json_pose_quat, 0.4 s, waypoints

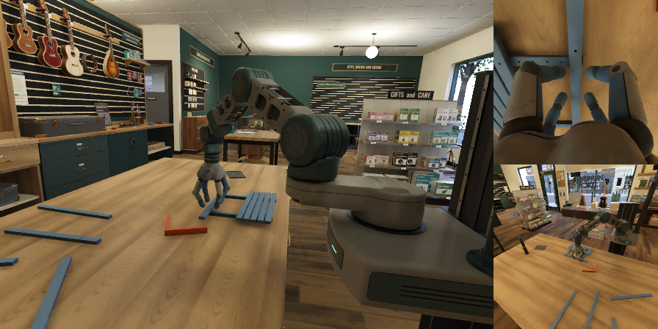R 561 -344 38, 0 -1 -100, 70 -71 1, 56, tips 0 -38 157, 38 0 158, 0 37 157, -37 0 158. Base. Camera 277 583 398, 16 -96 -21, -99 -17 4
{"arm": {"position": [0.561, -0.344, 0.038], "rotation": [0.005, 0.925, 0.380, -0.003], "gripper": 0.056, "thumb": [0.000, -0.038, 0.157], "index": [0.038, 0.000, 0.158], "middle": [0.000, 0.037, 0.157], "ring": [-0.037, 0.000, 0.158]}, "base": [0.000, 0.000, 0.000]}

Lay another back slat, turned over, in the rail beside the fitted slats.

{"arm": {"position": [0.561, -0.346, 0.049], "rotation": [0.002, 0.932, 0.364, 0.000], "index": [0.039, 0.000, 0.157], "middle": [0.000, 0.038, 0.158], "ring": [-0.038, 0.000, 0.158]}}
